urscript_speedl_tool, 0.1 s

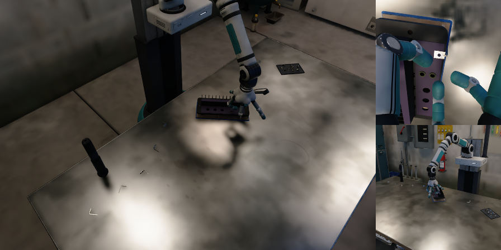R 257 898 864, 1 100 9, -79 6 -61, 35, tips 0 -25 133, 112 -36 129, 15 21 133, -15 21 132, -109 -35 132. Base. Camera 973, -1 76 65, 100 1 0

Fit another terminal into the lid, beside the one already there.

speedl(in_tool([0.004, -0.001, 0.000, 0.03, -0.01, -1.92]), a=5)
rq_move(198)
set_thumb([0.000, 0.000, 0.000])
set_index([0.000, 0.000, 0.000])
set_middle([0.000, 0.000, 0.000])
set_ring([0.000, 0.000, 0.000])
set_little([0.000, 0.000, 0.000])
set_base([0.000, 0.000, 0.00])
